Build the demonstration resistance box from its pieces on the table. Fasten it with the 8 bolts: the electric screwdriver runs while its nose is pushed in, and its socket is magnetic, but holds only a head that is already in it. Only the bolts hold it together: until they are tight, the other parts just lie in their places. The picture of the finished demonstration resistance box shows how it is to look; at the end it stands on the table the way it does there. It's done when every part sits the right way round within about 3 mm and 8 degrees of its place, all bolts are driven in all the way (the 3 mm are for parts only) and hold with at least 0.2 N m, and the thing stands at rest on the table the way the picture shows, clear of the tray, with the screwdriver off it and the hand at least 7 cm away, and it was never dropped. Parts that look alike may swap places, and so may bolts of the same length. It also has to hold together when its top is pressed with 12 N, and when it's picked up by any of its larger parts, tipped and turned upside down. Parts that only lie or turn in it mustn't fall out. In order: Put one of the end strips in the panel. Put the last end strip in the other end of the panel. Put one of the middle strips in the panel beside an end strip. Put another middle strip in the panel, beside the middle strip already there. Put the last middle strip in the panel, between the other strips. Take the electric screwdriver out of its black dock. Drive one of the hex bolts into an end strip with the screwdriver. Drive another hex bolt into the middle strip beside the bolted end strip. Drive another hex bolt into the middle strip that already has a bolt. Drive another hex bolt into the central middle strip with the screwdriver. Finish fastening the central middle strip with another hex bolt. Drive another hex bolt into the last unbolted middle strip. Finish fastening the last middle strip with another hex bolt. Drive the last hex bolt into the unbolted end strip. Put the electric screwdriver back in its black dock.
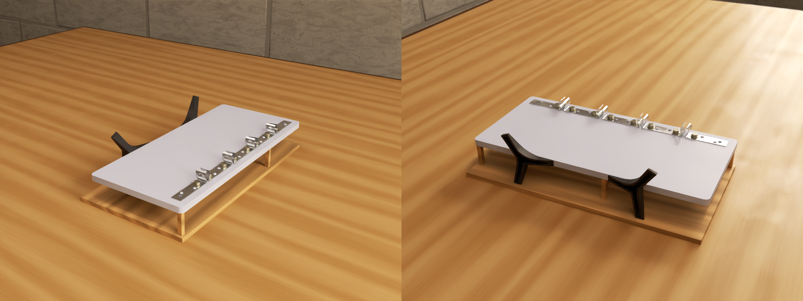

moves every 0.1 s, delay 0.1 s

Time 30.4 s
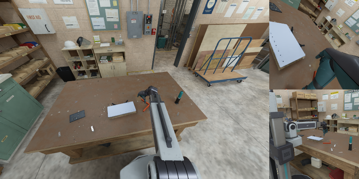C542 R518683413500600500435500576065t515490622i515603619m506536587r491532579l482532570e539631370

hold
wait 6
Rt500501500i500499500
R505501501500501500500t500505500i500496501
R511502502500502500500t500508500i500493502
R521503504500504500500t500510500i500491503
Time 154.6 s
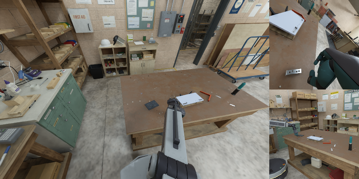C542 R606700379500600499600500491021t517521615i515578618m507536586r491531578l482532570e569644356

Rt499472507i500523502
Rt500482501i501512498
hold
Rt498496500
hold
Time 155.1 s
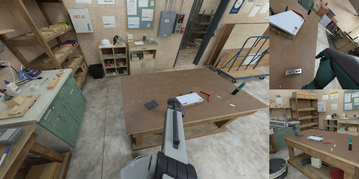C542 R606700379500600499600500491065t515490622i516603619m507536586r491531578l482532570e569644356

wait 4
R500499501500501500500
R499497502501503501500
R498497504501508501500t500503500i500497501
R497500506501515502500t500507500i499494502
R495504508501521503500t500510500i499492503
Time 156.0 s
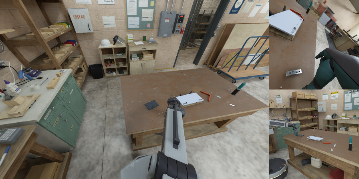C542 R606699380499600500598501483062t515492622i516602619m507536586r491531578l482532570e569644359

R493507509501525503500t500510499i499490502
R492509510501527502500t500510500i500490502
R492511509500528501500t500510500i500490502
R491511509498528500500t500510500i500493501
R490510509497527499500t500508500i500492501
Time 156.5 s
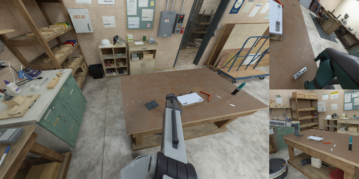C542 R602704384497600503579505439039t515507622i515587623m507536586r491531578l482532570e571648375

R491512508497524498500t500506500i500491500
R493514506497518498500t500505500i500490500
R496515504498511499500t500505500i500490500
R498515502499505500500t500506500i500490500
R500514501t500507500i500490500
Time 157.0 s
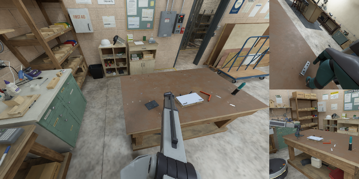C542 R598710387501600500554499416022t515517622i515573623m507536586r491531578l482532570e572655386

R500511500t500507500
R500506500t500507500i501495500
R501503501t500508500i500496500
R502501502t500507500
R503500503i500498500
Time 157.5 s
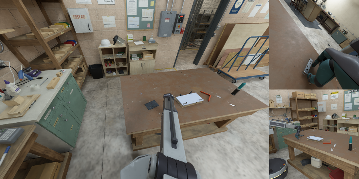C542 R598714387500600500554500416008t514526622i516563622m507536586r491531578l482532570e573658386

R503500503t501506500
R503498503t501504498i501496499
R504497503t501508497i501492498m500499496r500499496l501500497
R504497503m500498496l501499496
R504498503m500498496r500499496
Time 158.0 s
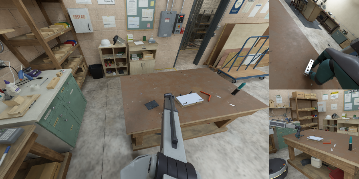C542 R600713388500600500554499416000t516537620i517555621m507535584r491531575l483532568e574657387

R504498503t499497502i499506502m500501503r500501503l500501502
R504499504r500501503l500501503
R505499505r500501503
R506499505l499501502
R507500505
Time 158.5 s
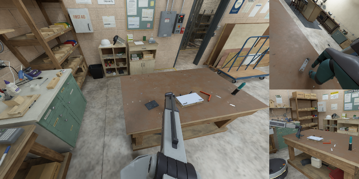C542 R603713390500600499554499416000t515534622i516561622m507536586r491531578l482532570e577656389

R508501505
R508501505
R507500505
R505499504
R503497503
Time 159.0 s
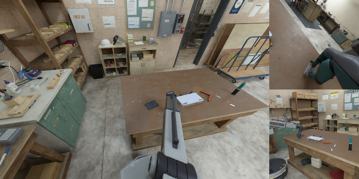C542 R607713393500600499554500416000t515534622i516561622m507536586r491531578l482533571e580657392

R501493501
R499488497
R496482491
R494481487
R494486487
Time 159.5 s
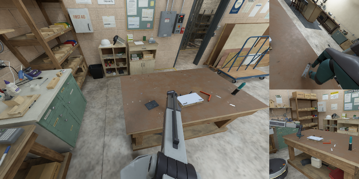C542 R606706390500600500554500416000t515534622i516561622m507536586r491531578l482533571e579650388

R496491491
hold
hold
hold
R500500500
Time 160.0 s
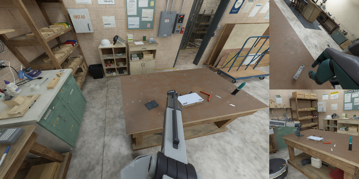C542 R605703387500600500554500416000t515534622i516561622m507536586r491531578l482533571e578648386

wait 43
Ri500501500
Rt500494501i499508501
Rt500481503i499521501
Rt500467502i499531499
Rt501465500i501530497
Rt501476498i501519497
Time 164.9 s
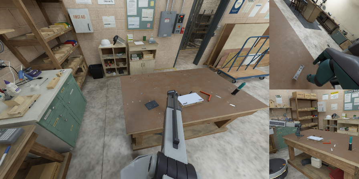C542 R605703387500600500554500416036t515510625i515586623m507536586r491531578l482533571e578648385

Ri501513497
Rt500493498
Ri500504499
hold
hold
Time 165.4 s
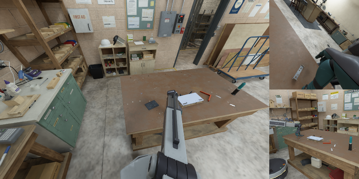C542 R605703387500600500554500416065t515490622i516603619m507536586r491531578l482533571e578648385

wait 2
Rt500501500
R502503501t500504500i500497501
R505506502t500508500i500494502
R509510503t500510500i499491503
R513514504t500510500i499490503
R513514504t500510496i499490497
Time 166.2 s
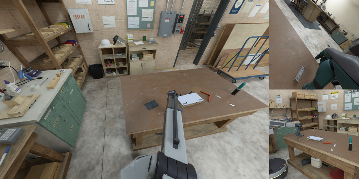C542 R608706388500600500554500416052t515499622i515596621m507536586r491531578l482533571e581652387

R510511503t500511489i500489491
R505507502t500510487i501489485
R502503501t501509489i502490487
Rt501509493i502490492
Rt501509495i501490497
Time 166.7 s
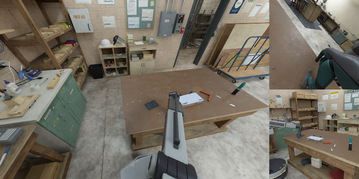C542 R611711388500600500554499416027t516515608i516578607m507536586r491531578l482533571e584655388

Rt501510497i501491499
Rt501510498i501491499
Rt501511499i501495499
Ri500495499
Rt500503500i500499500
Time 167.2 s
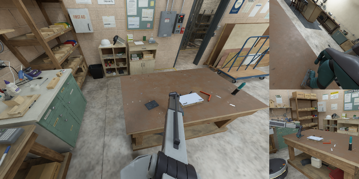C542 R611711388500600500554500416004t518532604i518565605m507536586r491531578l482533571e584655388

Rt500495499i501496499m500500499r500499498l501499499
Rt500497499i501495498m500498496r500499496l501499496
Rt500499499i501494498r500499496l502499496
Rt500502499m500498496r500499496l502499496
Rt500503499i500497499m500498496r500499496l501499496
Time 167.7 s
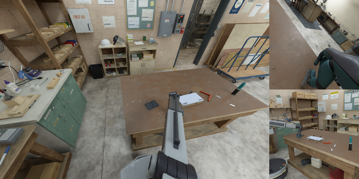C542 R611711388500600500554500416001t518530603i519559603m507534582r492530574l483531566e584655388

Rt500503500m500498496r500499496l501499496
Rt500503500i500499500m500499496r500499496l501499496
Rt500502501i499504502m499503507r500502506l499502507
Rm499504506l499502508
Rt500500501
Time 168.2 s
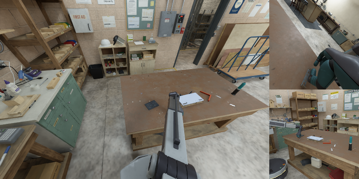C542 R611711388500600500554500416000t518534603i519559603m506534582r492530574l483531566e584655388

Rm500501503
hold
Rm500500502l500500501
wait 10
R500502500
R500505500
R499509500
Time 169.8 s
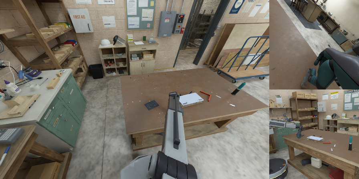C542 R611711388500600500554500416000t518534604i518562604m506536587r492532578l482532570e584656387

R499513501
R500514501
R500513501
R500510500
R499506500
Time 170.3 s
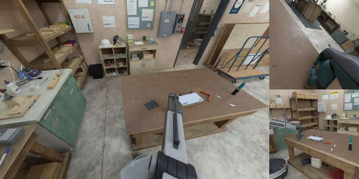C542 R611718388500600500554499416000t518534604i518562604m506536587r492532578l482532570e584661388

R500503501
R500502501
Rt500501500i500499500
Rt500504500i501496499
Rt500505500i501496499
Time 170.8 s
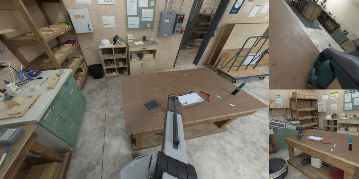C542 R611719388500600500554499416000t518535604i518561604m506536587r492532578l482532570e584662388

Ri501496499
Ri501496499
Rt500501500i500496499
Rt500502500i500496499
Rt500502500
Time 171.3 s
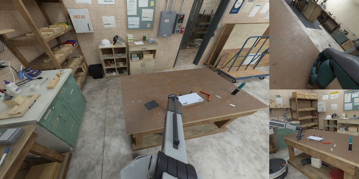C542 R611719388500600500554500416000t518540604i520554603m506536587r492532578l482532570e584662388

Ri500501500
Rt500500499i500498499m500500499r500499499l500500499
Rt501502498i501496498m500498496r500499496l501499497
R500499501l502499496
R500498501t500503498i501496498m500498496r500499496l502499496
R500497500m500498496r500499496l501499496
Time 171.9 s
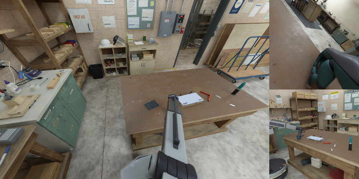C542 R611719388500600500554500416000t518540604i520553602m506534583r492531575l483531567e584662388

R499495500m501498496r500499496l501499496
R499491500m501499496r500499496
R500489501m500499496r500499496l501500497
R500489501m500499496r500499496
R500489501m500500497r500499496
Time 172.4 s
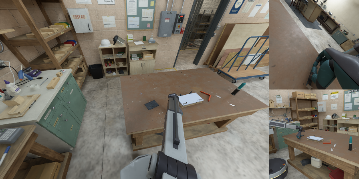C542 R611714388500600500554500416000t518540603i520553602m507532577r492529569l484530561e584658388

R500492500m500500497l500501499
R500495500r500500497l500501499
Rm500501498
hold
Rr499501498
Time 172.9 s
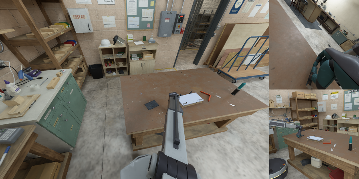C542 R611712388500600500554500416000t518540603i520553602m507533573r492529566l483531559e584656387

hold
hold
Rt501503499
Rr500500498
hold
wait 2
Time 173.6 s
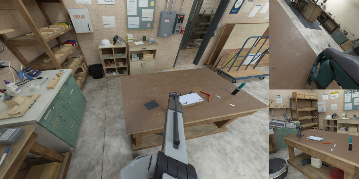C542 R611712388500600500554500416000t518540604i520553602m507533573r492529566l483531559e584656387

hold
hold
hold
hold
hold
hold
hold
hold
hold
hold
hold
hold
Rt501504498
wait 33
R500499501
R501496502500499500500
R503492504501497501500
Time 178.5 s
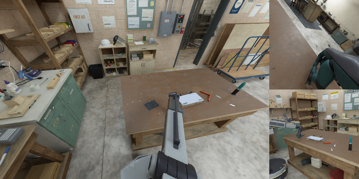C542 R611711388500600500555500416000t518540604i520553602m507533573r492529566l483531559e584655388

R509486509501493501500
R517482516502488502500
R525482523503482503500
R531483528504477502500
R535486531503474501500
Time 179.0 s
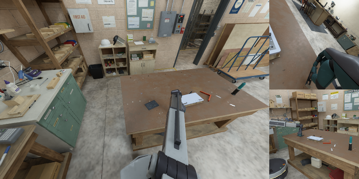C542 R620703396496600503571505430000t518540604i520553602m507533573r492529566l483531559e590647390

R536489531503473500500
R537492530502472498500t501503499
R537494528501472497500
R537497527500472495500
R537499526500473494500
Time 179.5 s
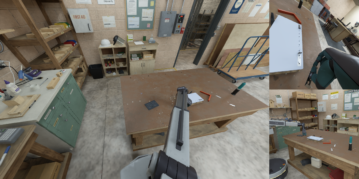C542 R642698413496600502598504478000t519540604i520553602m507533573r492529566l483531559e603644393

R537502525499473492500
R537504523498474491500
R533506520498477491500
R528507516498481492500
R519507511499486493500
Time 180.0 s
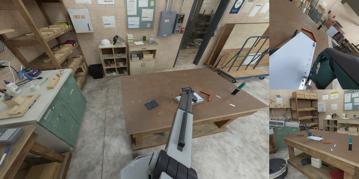C542 R659700424508600499598492519000t519540604i520553602m507533573r492529566l483531559e616649395

R511505507500491495500
R505503504t500503498
R501501501500499499500
hold
hold
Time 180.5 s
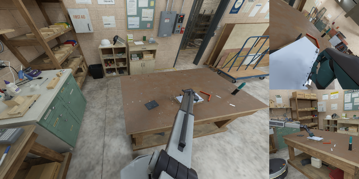C542 R664702426514599499595487530000t518540604i520553602m507533573r492529566l483531559e618651394

hold
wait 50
R500503501
R500506501
R499509501
R499510500
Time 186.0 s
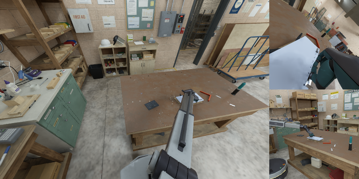C542 R664704426514599499595487530000t518540604i520553602m507533573r492529566l483531559e618653394

R499509500
R499506500
R499504501
R500503501
R500502501t501503499
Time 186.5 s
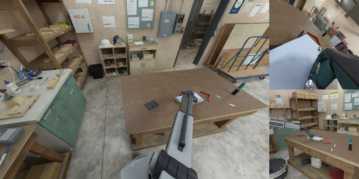C542 R663707426514599499595487530000t518541603i520553602m507533573r492529566l483531559e618656395

R500502501i500496497
hold
R500501502
hold
R499501501
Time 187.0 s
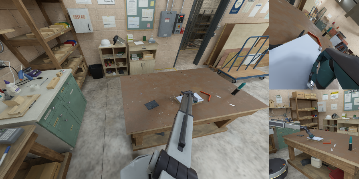C542 R664708427514599499595487530000t518541603i520553602m507533573r492529566l483531559e618656395

R499501500
R499501500
R499501499t501502500
R500501499
hold
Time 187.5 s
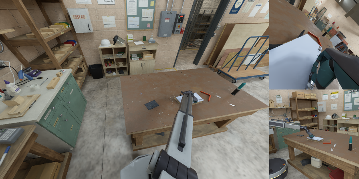C542 R664708426514599499595487530000t519541603i520553602m507533573r492529566l483531559e618657395

R501500501
R501501502
hold
R500501502
hold
R499501502
R499502501
